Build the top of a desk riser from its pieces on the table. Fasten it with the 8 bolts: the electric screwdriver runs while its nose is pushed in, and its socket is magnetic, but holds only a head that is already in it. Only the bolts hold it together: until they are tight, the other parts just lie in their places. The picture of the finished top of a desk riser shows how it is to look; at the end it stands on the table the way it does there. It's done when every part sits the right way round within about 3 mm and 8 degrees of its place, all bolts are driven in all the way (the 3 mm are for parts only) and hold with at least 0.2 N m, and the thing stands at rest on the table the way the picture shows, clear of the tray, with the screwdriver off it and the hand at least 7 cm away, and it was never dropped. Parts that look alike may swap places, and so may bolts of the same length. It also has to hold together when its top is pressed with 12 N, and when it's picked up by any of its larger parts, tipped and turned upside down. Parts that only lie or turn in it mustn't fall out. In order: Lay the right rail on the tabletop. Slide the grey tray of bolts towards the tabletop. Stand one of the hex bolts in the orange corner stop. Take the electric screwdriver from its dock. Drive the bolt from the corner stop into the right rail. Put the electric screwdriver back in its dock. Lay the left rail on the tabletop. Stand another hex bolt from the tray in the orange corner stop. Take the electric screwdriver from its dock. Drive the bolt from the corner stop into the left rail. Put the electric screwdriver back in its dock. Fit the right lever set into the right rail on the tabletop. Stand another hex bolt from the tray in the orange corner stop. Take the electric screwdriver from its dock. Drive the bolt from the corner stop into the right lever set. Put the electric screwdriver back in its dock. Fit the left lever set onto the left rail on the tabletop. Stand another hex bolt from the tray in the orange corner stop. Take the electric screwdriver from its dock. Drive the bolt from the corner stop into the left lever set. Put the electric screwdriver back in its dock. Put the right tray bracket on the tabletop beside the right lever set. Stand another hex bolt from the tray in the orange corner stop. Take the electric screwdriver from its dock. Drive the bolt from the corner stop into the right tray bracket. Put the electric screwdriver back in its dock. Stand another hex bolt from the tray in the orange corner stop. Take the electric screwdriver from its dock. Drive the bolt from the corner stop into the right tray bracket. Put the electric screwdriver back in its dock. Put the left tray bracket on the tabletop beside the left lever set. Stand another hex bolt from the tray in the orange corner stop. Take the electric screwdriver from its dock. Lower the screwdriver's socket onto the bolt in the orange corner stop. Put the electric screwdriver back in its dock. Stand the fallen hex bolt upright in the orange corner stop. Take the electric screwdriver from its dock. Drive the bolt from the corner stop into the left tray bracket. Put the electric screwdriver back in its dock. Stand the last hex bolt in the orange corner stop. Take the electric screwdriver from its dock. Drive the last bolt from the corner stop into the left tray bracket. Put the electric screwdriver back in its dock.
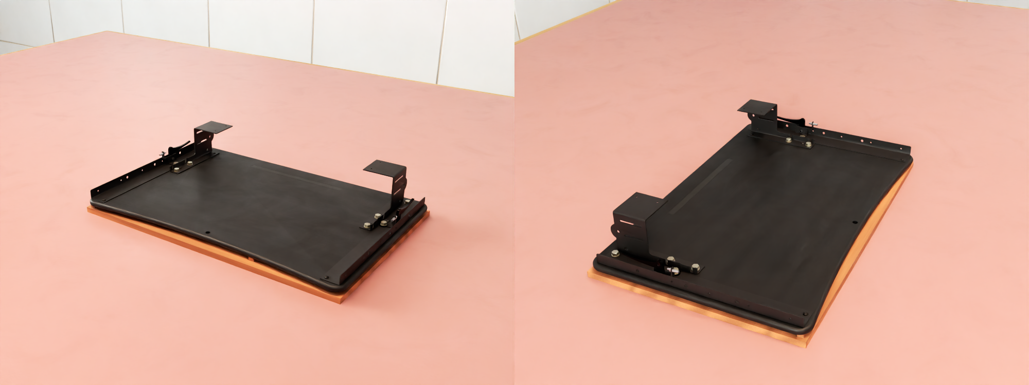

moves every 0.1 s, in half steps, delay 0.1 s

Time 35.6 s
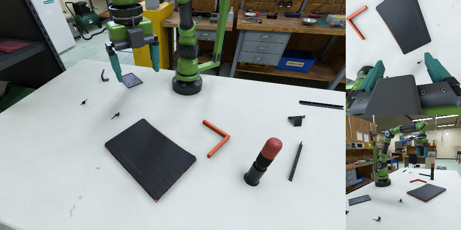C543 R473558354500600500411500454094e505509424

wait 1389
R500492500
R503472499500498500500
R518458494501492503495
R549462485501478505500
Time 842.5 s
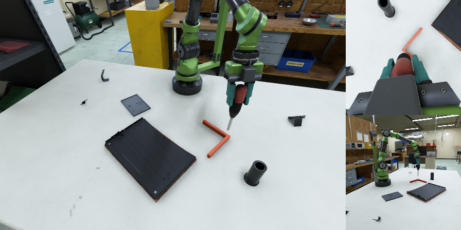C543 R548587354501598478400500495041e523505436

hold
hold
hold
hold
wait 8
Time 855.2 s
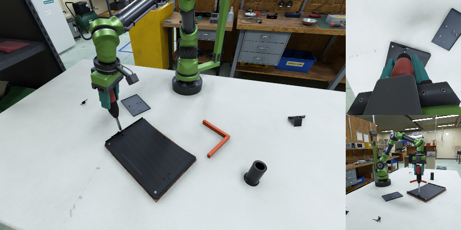C543 R442589362477597505530502595041e508514413

hold
hold
hold
hold
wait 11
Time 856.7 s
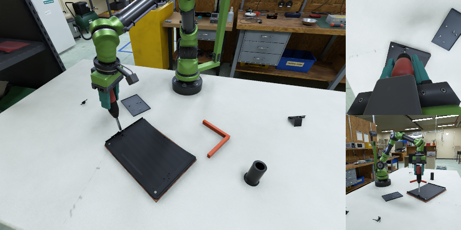C543 R442589362477597505530502595041e508514413

hold
hold
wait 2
R500502500
R500514500
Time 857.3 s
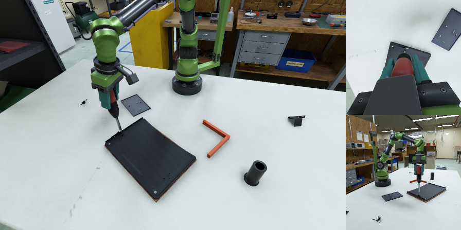C543 R442589362477597505530502595041e508514413

R498526499503500499500
R498526499
R498518499
R499510502
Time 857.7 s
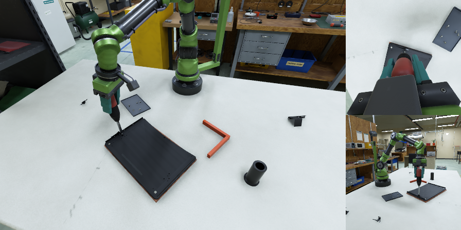C543 R442594361478597506530501595041e508515411

hold
hold
hold
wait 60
R500498500498500499500
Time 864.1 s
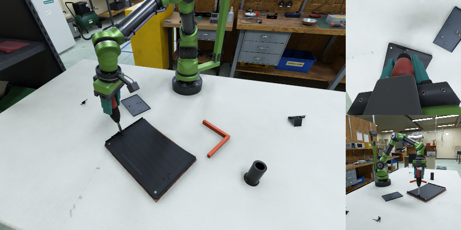C543 R442595362478597506530501595041e507515411

R497498501497500498500
hold
R500498500
hold
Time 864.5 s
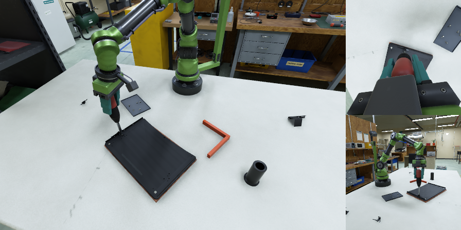C543 R442595362479598504530502595041e507515411

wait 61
R500502500
R500506500
R500508500
R500506500
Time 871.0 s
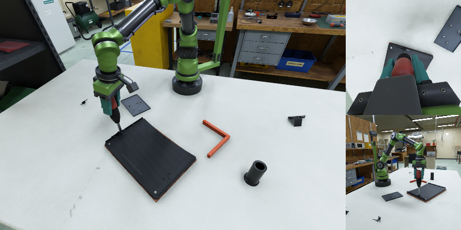C543 R442596362479598505530502595041e507515411

hold
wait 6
R503500499
R502500501
hold
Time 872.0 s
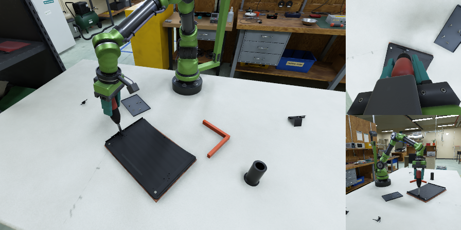C543 R442597362478597505530502595041e507515411

R499500502
R497500501
R498500499
R499500497
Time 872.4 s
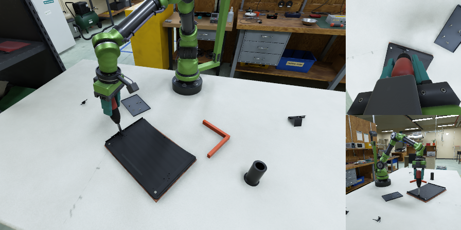C543 R442597362479598504530502595041e507515411

R501500498
R503500499
hold
R500500500
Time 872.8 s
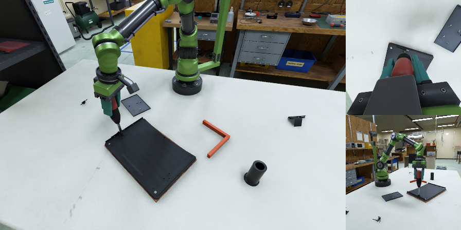C543 R442597362478597505530502595041e507515410

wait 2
R500500500
hold
Re507504492
hold
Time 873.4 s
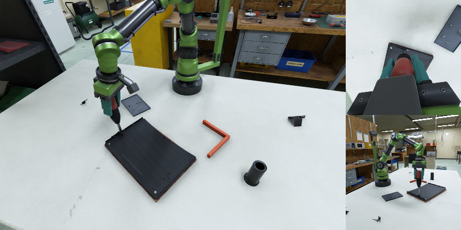C543 R442597362478598505530502595041e507515410

hold
hold
hold
hold
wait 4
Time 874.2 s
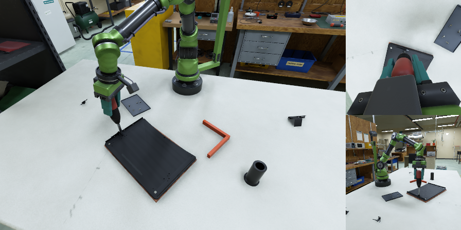C543 R442597362478598505530502595041e508516410

hold
hold
hold
hold
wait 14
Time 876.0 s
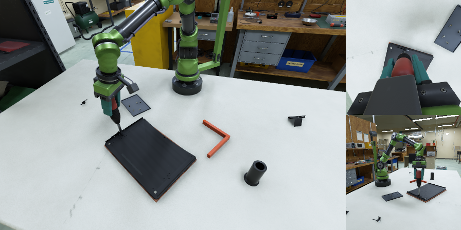C543 R442597362478598505530502595041e508516410

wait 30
R500502500
R500506500
hold
R502506501
R502508501
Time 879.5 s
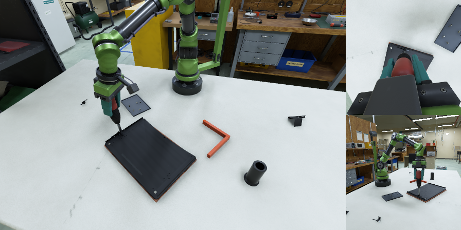C543 R442597362479598505530502595041e508516409

hold
R502508501
R502508501
hold
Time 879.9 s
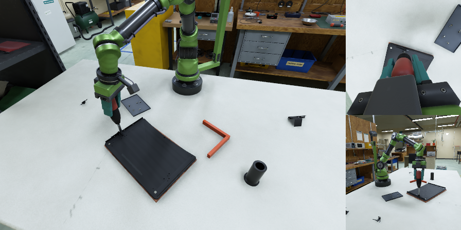C543 R442598362478598504530502595041e508516410

hold
hold
hold
hold
